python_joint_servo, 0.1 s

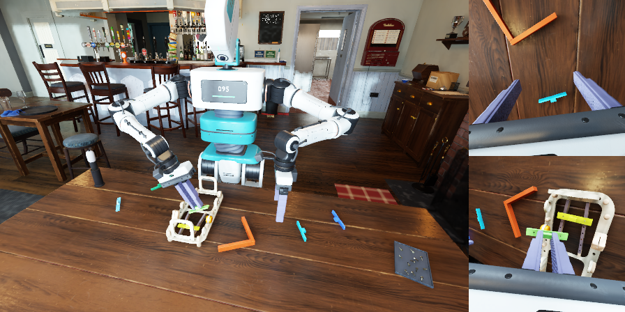R joints 76 32 -91 89 96 -58 53, 485 -27 112, -1 47 -88, -3 -88 -47, 17. L joints 67 55 -77 105 76 -88 143, 441 271 115, 0 0 -100, -100 -8 0, 108. Torso joints 395. Base. Camera 1105 233 644, -88 -17 -45, -19 98 1
right.servo_j([1.323, 0.556, -1.596, 1.550, 1.671, -1.020, 0.934])
right.gripper.move(0.017)
left.servo_j([1.172, 0.968, -1.340, 1.840, 1.332, -1.529, 2.501])
left.gripper.move(0.108)
torso.move(0.395)
base.move(0.000, 0.000, 0.000)

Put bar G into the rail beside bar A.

right.servo_j([1.447, 0.322, -1.738, 1.412, 1.540, -1.266, 1.119])
right.gripper.move(0.000)
left.servo_j([1.120, 1.061, -1.329, 1.807, 1.327, -1.470, 2.469])
